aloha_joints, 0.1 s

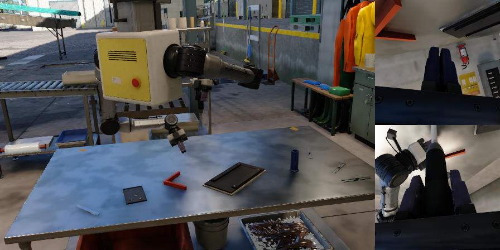R joints 71 15 -80 95 87 -97 85, 443 18 383, -25 3 -97, -9 -100 0, 35. L joints 7 23 -39 97 65 -76 70, 324 58 125, -25 -64 -72, 66 -66 36, 2. Torso joints 542. Base. Camera -1026 -1020 819, 75 58 -31, 60 -80 -5
[0.124, 0.401, -0.686, 1.687, 1.130, -1.331, 1.218, 0.02, 1.244, 0.254, -1.405, 1.663, 1.524, -1.699, 1.487, 0.37, 0.542, 0.000, 0.000, 0.000]

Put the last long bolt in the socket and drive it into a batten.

[0.203, 0.352, -0.638, 1.551, 1.275, -1.402, 1.231, 0.04, 1.245, 0.255, -1.404, 1.665, 1.525, -1.700, 1.487, 0.00, 0.542, 0.000, 0.000, 0.000]
